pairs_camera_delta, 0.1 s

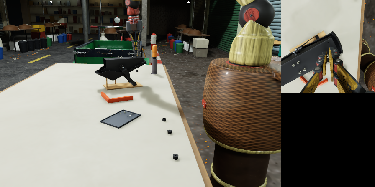R -23 -245 1370, 8 95 29, 99 -6 -9, 6. Base. Camera 400, 1 -95 -31

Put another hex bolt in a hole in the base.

position x=+0 y=+2 z=+1 grip=-6 | base forward=+0 left=+0 turn_left=+0.0
